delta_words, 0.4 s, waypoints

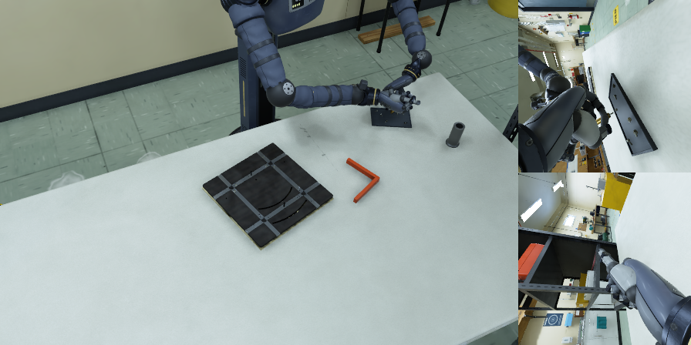R 549 1171 1344, 88 -35 31, 43 34 -84, 0, tips 65 95 80, 22 33 64, 5 30 59, -12 26 53, -28 40 71. L 500 1328 1409, -1 59 -80, 100 0 -1, 0, tips 19 -41 106, 19 -50 107, 7 -44 64, -10 -43 57, -22 -41 52. Base. Camera 1369, 0 77 64, 100 0 0

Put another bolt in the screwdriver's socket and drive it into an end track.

R right 1 up 1 tipaway 1t499501500i500500498m500502500r501501498l500500497 L left 1 down 11 away 7 open 4t498508500i499488502m500501509r500502507l501502507 B500500500
